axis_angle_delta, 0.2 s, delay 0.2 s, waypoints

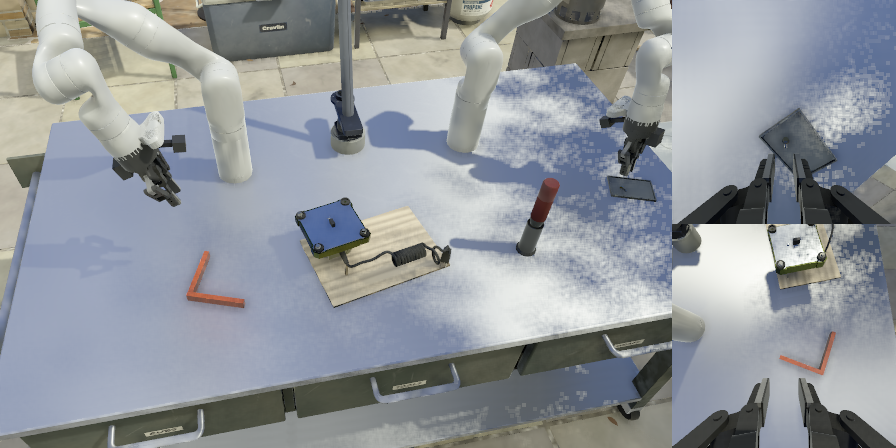R 360 -457 240, -1 35 -94, 100 0 -1, 31. L 322 673 85, 13 7 -99, -53 85 -1, 20. Camera 1248 -285 1064, -66 13 -74, 19 98 0

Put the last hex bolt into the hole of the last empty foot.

right position: 0.0 0.0 0.0; rotation: 0.02 -0.32 0.95 0.9
left position: -0.1 0.1 -1.3; rotation: 0.95 -0.27 -0.17 0.4; gripper: 1.9
